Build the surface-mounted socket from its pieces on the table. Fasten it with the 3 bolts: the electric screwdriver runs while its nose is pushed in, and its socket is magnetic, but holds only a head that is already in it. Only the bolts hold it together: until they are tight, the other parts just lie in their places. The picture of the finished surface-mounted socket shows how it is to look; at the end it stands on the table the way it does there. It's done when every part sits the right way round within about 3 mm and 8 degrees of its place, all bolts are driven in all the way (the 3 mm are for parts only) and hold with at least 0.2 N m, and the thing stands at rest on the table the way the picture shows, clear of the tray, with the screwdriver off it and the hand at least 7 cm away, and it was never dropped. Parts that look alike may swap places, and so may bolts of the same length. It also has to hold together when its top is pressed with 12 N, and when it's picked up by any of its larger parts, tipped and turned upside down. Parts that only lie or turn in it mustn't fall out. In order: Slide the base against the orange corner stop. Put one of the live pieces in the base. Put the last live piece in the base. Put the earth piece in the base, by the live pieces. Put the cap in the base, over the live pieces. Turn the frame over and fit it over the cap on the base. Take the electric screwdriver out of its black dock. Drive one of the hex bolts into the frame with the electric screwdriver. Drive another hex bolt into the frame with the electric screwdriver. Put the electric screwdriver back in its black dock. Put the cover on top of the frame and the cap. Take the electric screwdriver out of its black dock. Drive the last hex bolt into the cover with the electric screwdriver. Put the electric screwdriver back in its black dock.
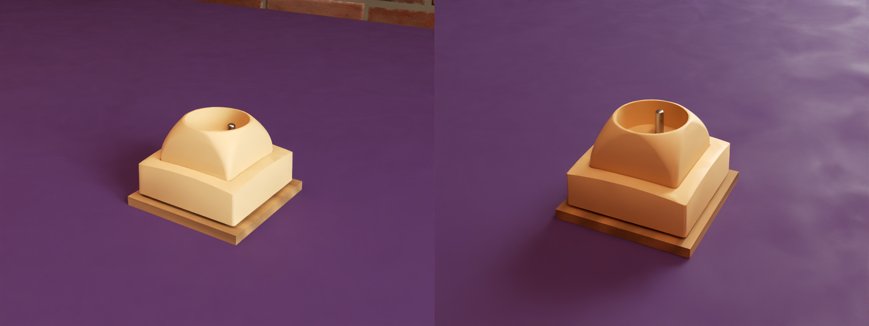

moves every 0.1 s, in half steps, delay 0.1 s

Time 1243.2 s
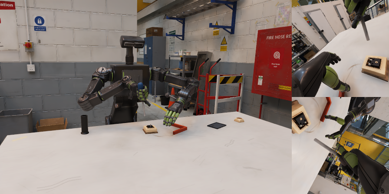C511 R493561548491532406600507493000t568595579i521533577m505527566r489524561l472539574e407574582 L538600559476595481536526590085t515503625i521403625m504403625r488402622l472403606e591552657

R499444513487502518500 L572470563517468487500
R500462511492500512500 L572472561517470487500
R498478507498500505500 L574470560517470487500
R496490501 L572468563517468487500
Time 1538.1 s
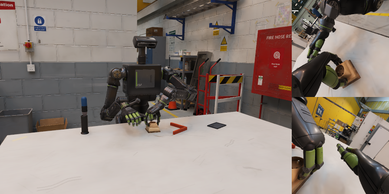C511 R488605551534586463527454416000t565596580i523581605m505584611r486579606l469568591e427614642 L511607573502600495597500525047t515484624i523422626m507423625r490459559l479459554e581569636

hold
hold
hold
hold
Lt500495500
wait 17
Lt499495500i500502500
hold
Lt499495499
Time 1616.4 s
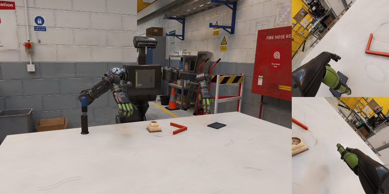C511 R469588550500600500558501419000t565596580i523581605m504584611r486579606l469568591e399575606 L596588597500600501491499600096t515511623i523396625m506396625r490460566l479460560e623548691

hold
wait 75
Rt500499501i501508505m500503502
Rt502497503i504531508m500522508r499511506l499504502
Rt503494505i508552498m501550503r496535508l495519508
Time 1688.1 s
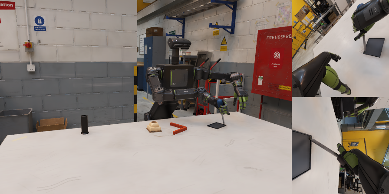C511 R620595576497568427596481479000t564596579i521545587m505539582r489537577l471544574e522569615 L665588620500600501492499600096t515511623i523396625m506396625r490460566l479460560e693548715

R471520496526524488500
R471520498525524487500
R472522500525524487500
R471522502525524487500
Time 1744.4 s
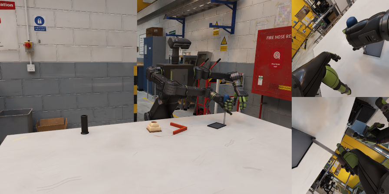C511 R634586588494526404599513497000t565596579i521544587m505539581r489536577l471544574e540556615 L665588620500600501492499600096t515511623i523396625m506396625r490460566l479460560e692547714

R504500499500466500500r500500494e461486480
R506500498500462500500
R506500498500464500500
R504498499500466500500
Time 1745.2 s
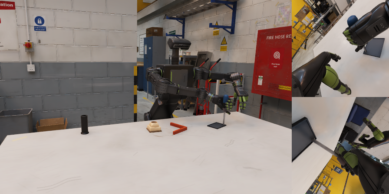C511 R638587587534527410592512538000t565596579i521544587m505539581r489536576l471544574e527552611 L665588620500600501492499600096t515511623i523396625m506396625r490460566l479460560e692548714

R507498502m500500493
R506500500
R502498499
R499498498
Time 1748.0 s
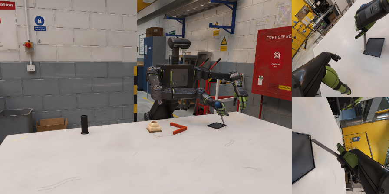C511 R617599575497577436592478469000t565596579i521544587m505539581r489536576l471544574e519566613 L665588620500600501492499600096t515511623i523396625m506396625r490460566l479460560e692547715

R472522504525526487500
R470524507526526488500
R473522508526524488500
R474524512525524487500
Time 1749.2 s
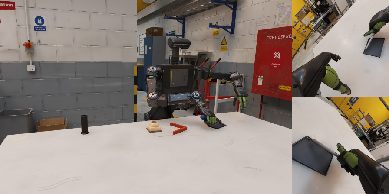C511 R604617584499599485558488419000t565596579i521544587m505539581r489536576l471544574e513579619 L665588620500600501492499600096t515511623i523396625m506396625r490460566l479460560e692547715

hold
R498498501
hold
hold
hold
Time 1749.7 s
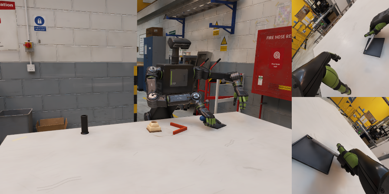C511 R603618584499599485557489419000t565596579i521544587m505539581r489536576l471544574e513579619 L665588620500600501492499600096t515511623i523396625m506396625r490460566l479460560e692547715

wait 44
R497498503
R497502503
R499504503
R500504504
R502500506
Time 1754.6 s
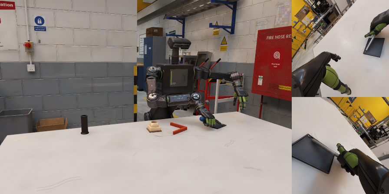C511 R604619584499599485557488419000t565596579i521544587m505539581r489536576l471544574e513580620 L665588620500600501492499600096t515511623i523396625m506396625r490460566l479460560e692547715

R502498506
R501498504e504496494
hold
hold
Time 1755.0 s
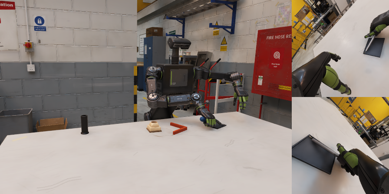C511 R604620585500599486557488419000t565596579i521544587m505539581r489536576l471544574e513579619 L665588620500600501492499600096t515511623i523396625m506396625r490460566l479460560e692548715

hold
hold
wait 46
R500498500
hold
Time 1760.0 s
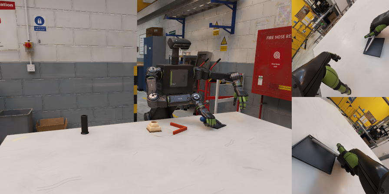C511 R604620585500599486557488419000t565596579i521544587m505539581r489536576l471544574e513579619 L665588620500600501492499600096t515511623i523396625m506396625r490460566l479460560e693548715

R501498502
R501498502
R503498501
hold
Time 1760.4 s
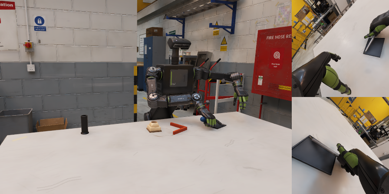C511 R605620585500599486557488419000t565596579i521544587m505539581r489536576l471544574e514579619 L665588620500600501492499600096t515511623i523396625m506396625r490460566l479460560e693548715

R502496499
hold
R500498500
R500498500
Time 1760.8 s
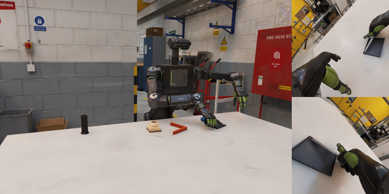C511 R606620584500599486557488419000t565596579i521544587m505539581r489536576l471544574e515579619 L665588620500600501492499600096t515511623i523396625m506396625r490460566l479460560e693548715

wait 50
R496498501
R494500502499500503500
R495498504
hold
R497500503
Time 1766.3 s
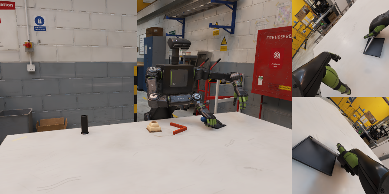C511 R605620585500599486557488419000t565596579i521544587m505539581r489536576l471544574e514579619 L665588620500600501492499600096t515511623i523396625m506396625r490460566l479460560e693548715

R499500503
R500498504i500498495
hold
hold
R501498502
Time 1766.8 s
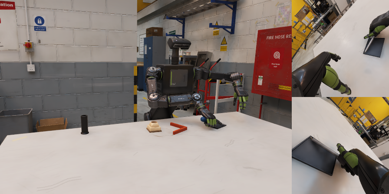C511 R605620585500599486557489419000t565596579i521544587m505539581r489536576l471544574e515580619 L665588620500600501492499600096t515511623i523396625m506396625r490460566l479460560e693548715

hold
hold
hold
hold
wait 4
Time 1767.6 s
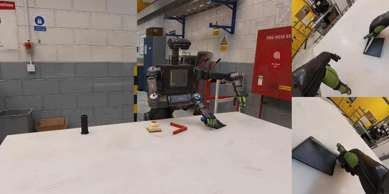C511 R606620585500599486557489419000t565596579i521544587m505539581r489536576l471544574e515580619 L665588620500600501492499600096t515511623i523396625m506396625r490460566l479460560e693548715

hold
hold
hold
hold
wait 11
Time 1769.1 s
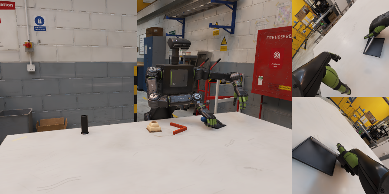C511 R606620585500599486557489419000t565596579i521544587m505539581r489536576l471544574e515580619 L665588620500600501492499600096t515511623i523396625m506396625r490460566l479460560e693548715

hold
hold
hold
hold
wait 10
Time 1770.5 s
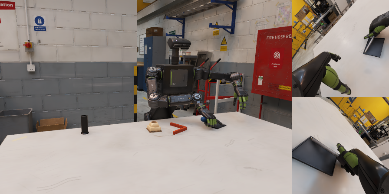C511 R606620585500599486557489419000t565596579i521544587m505539581r489536576l471544574e515580619 L665588620500600501492499600096t515511623i523396625m506396625r490460566l479460560e693548715

hold
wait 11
R496498500
R493498498
R492496496
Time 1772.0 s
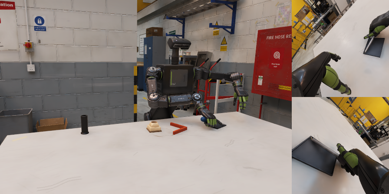C511 R605620585500599486557489419000t565596579i521544587m505539581r489536576l471544574e514580619 L665588620500600501492499600096t515511623i523396625m506396625r490460566l479460560e693548715

R492494496
R490492495
R492492496
hold
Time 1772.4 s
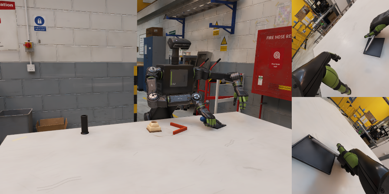C511 R604619584499599485557489419000t565596579i521544587m505539581r489536576l471544574e513579619 L665588620500600501492499600096t515511623i523396625m506396625r490460566l479460560e693548715

R498494501498500501500
hold
hold
hold
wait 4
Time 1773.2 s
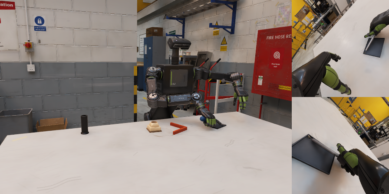C511 R604619584498599485557488419000t565596579i521544587m505539581r489536576l471544574e513579619 L665588620500600501492499600096t515511623i523396625m506396625r490460566l479460560e692548715

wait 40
R498496505500504500500
R492498520500514500500
R487498535500526500500
R486496542500532500500
R487496541500534500500
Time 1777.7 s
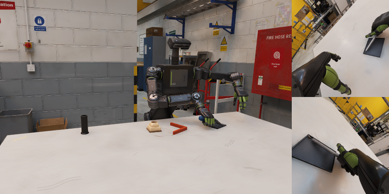C511 R602619589497599485546488412000t565596579i521544587m505539581r489536576l471544574e516582621 L665588620500600501492499600096t515511623i523396625m506396625r490460566l479460560e693548715

R489496540500534500500
R493496543500532500500e533512513
R494496543501532502500
R498498539501530502500
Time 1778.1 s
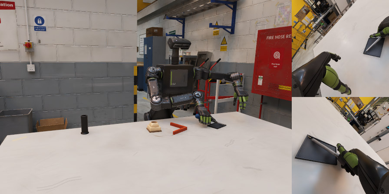C511 R600619597493599486523488403000t565596579i521544587m505539581r489536576l471544574e522585624 L665588620500600501492499600096t515511623i523396625m506396625r490460566l479460560e693548715

R500500523501518502500
R501500508
R500500500
R500502500
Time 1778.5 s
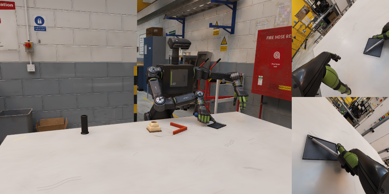C511 R601619601491599487512488401000t565596579i521544587m505539581r489536576l471544574e525587626 L665588620500600501492499600096t515511623i523396625m506396625r490460566l479460560e692548714

hold
Ri500498494
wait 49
R500498500
hold
R503498501
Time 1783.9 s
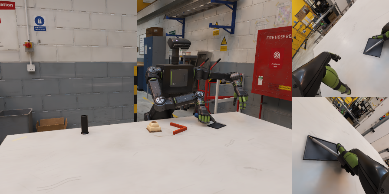C511 R601619601492599487512488401000t565596579i521544586m505539581r489536576l471544574e526587626 L665588620500600501492499600096t515511623i523396625m506396625r490460566l479460560e692548714

hold
R500500500
R500500500
Rm500500493
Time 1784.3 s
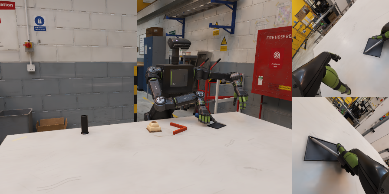C511 R602620601492599487512488401000t565596579i521544586m505539581r489536576l471544574e526587626 L665588620500600501492499600096t515511623i523396625m506396625r490460566l479460560e692548714

R500498500l500499497
R500498500
hold
hold
hold
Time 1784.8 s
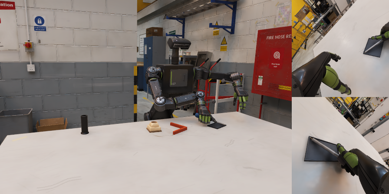C511 R602620601492599487513488401000t565596579i521544586m505538581r489536576l471543574e526587626 L665588620500600501492499600096t515511623i523396625m506396625r490460566l479460560e692548714

hold
hold
hold
hold
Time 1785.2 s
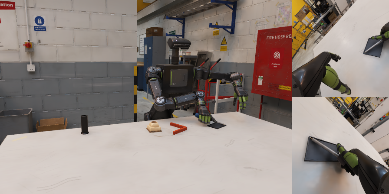C511 R602620601492599487513488401000t565596579i521544586m505538581r489536576l471543574e526587626 L665588620500600501492499600096t515511623i523396625m506396625r490460566l479460560e692548714

hold
hold
hold
hold
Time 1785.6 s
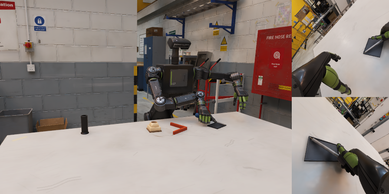C511 R602620601492599487513488401000t565596579i521544586m505538581r489536576l471543574e526587626 L665588620500600501492499600096t515511623i523396625m506396625r490460566l479460560e692548714

hold
hold
hold
hold
